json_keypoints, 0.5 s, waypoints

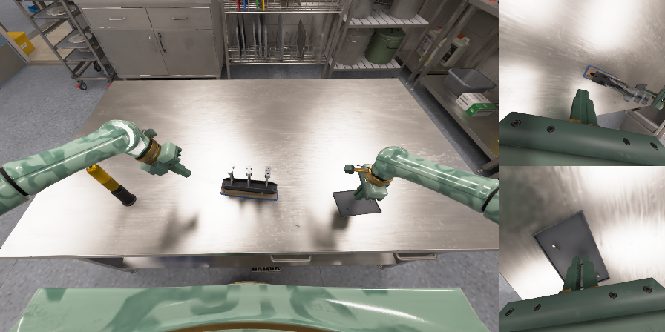R 436 -391 791, 0 0 -100, 100 -9 0, 6. L 460 203 902, 5 -50 -86, 9 -86 50, 0. Base. Head 0 55. Camera 117 0 1430, 57 0 -82, 0 -100 0
{"right": {"points": [435.8, -391.1, 910.8, 423.2, -390.3, 790.7, 449.3, -392.5, 790.8]}, "left": {"points": [453.4, 262.7, 1005.9, 460.8, 193.9, 907.3, 459.0, 211.1, 897.2]}, "base": [0.0, 0.0, 0.000], "head": [0.000, 0.958]}

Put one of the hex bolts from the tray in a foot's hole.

{"right": {"points": [400.8, -291.4, 1007.7, 442.5, -272.8, 896.3, 459.0, -282.0, 902.8]}, "left": {"points": [453.4, 262.9, 1005.8, 460.8, 194.0, 907.3, 458.9, 211.5, 897.1]}}
